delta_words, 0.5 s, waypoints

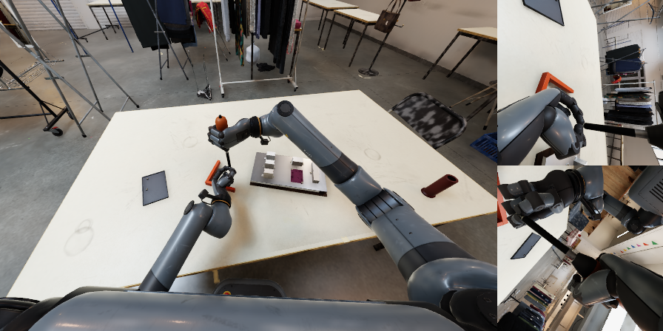R -128 344 424, -88 5 47, -47 3 -88, 0, tips 38 58 105, 24 37 69, 6 36 69, -13 33 63. L -66 495 399, 52 -20 83, 60 -60 -52, 0, tips 17 -40 107, 24 -50 109, 6 -45 65, -13 -42 58. Base. Camera 601, 0 77 64, 100 0 0

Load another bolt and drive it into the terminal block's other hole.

R left 6 up 1 near 15 ccw 14t499502499i500509486m503509489r501511491 L left 1 near 1 tipnear 1 cw 14 tipleft 1t501496498i500504498m500501500r500500500 B500500501
